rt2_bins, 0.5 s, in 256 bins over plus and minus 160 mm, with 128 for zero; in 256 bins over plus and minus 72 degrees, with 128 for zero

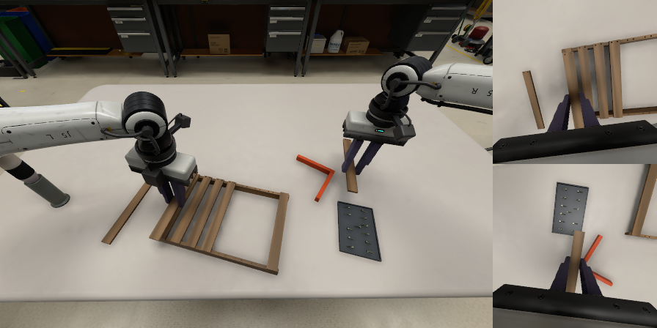R 516 -297 94, 0 0 -100, 26 97 0, 24. L 425 183 74, 2 8 -100, -26 -96 -8, 24. Base. Head 0 48. Camera 149 0 519, 67 0 -74, 0 -100 0

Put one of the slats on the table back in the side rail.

0 128 128 128 128 128 128 255 114 43 126 138 125 128 254 128 128 128 128 128
